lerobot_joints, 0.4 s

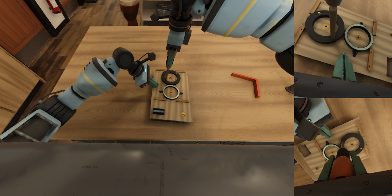R joints 126 22 -84 82 -87 97 -14, 568 -95 185, 1 1 -100, 97 -26 0, 37. L joints 84 17 -55 90 75 -75 146, 532 -38 54, 0 -64 -77, -100 -1 1, 2. Torso joints 348. Base. Camera 201 1 473, 51 1 -86, 1 -100 0
{"right_j1.pos": 125.9, "right_j2.pos": 21.8, "right_j3.pos": -84.4, "right_j4.pos": 82.2, "right_j5.pos": -86.5, "right_j6.pos": 97.3, "right_j7.pos": -14.3, "right_grip.pos": 33, "left_j1.pos": 83.9, "left_j2.pos": 17.1, "left_j3.pos": -54.9, "left_j4.pos": 89.9, "left_j5.pos": 74.8, "left_j6.pos": -74.6, "left_j7.pos": 146.0, "left_grip.pos": 2, "t1.pos": 348.1, "forward.pos": 0.0, "left.pos": 0.0, "turn_left.pos": 0.0}

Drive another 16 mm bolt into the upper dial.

{"right_j1.pos": 125.4, "right_j2.pos": 22.0, "right_j3.pos": -84.5, "right_j4.pos": 82.2, "right_j5.pos": -86.6, "right_j6.pos": 96.8, "right_j7.pos": -14.4, "right_grip.pos": 0, "left_j1.pos": 83.3, "left_j2.pos": 17.0, "left_j3.pos": -55.2, "left_j4.pos": 89.4, "left_j5.pos": 74.4, "left_j6.pos": -74.0, "left_j7.pos": 145.2, "left_grip.pos": 0, "t1.pos": 347.9, "forward.pos": 0.0, "left.pos": -0.1, "turn_left.pos": 0.0}
